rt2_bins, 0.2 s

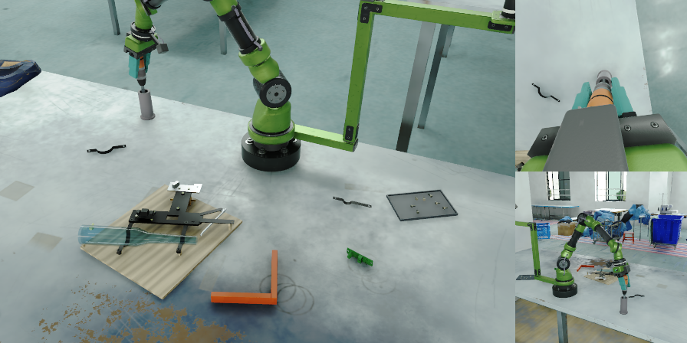R -37 -459 162, -2 -30 -95, -100 9 -1, 35. Camera 1054 430 787, -73 -33 -60, -41 91 0

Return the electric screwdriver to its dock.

0 128 128 116 128 128 128 187
